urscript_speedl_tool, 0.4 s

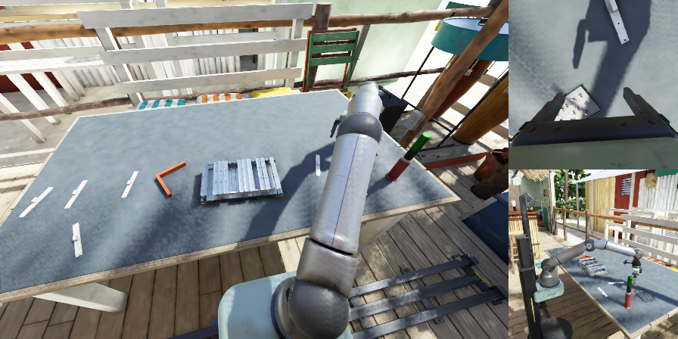R 419 555 688, -1 100 0, -81 -1 58, 110. Base. Camera 630, 0 74 67, 100 0 0

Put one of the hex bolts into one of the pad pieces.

speedl(in_tool([0.000, 0.000, 0.000, 0.00, 0.00, 0.00]), a=5)
rq_move(0)
set_base([0.002, -0.102, 0.000])
